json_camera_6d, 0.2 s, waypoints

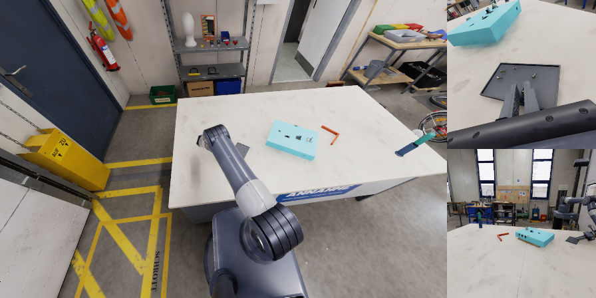R 71 15 1003, 89 28 36, -1 81 -59, 11. Base. Head -6 54. Camera 842, 0 -59 -81
{"arm": {"position": [0.071, 0.015, 1.003], "rotation": [0.456, -0.522, -0.721, -0.011, 0.806, -0.591], "gripper": 0.011}, "base": [0.000, 0.000, 0.000], "head": [-0.103, 0.941]}

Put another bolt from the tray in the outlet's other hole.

{"arm": {"position": [0.071, 0.016, 1.005], "rotation": [0.456, -0.523, -0.720, -0.010, 0.806, -0.591], "gripper": 0.011}, "base": [0.000, 0.000, 0.000], "head": [-0.104, 0.941]}
